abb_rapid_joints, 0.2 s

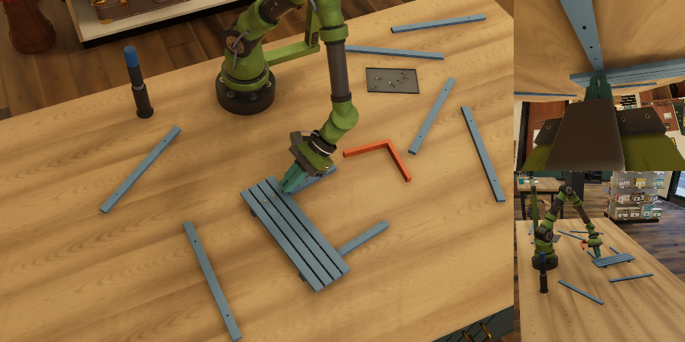R joints -37 33 -22 121 -59 52 -61, 361 -36 45, 11 -67 -74, 98 19 -3, 6. Camera 1026 -385 1171, -53 22 -82, 38 92 -1
MoveAbsJ [-37.3,33.4,-22.3,120.6,-58.6,52.4,-60.9], vmax, fine, tool0;
g_MoveTo 6.2;

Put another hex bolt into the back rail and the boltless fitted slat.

MoveAbsJ [-37.2,33.7,-22.2,120.6,-58.6,52.2,-60.7], vmax, fine, tool0;
g_MoveTo 6.8;
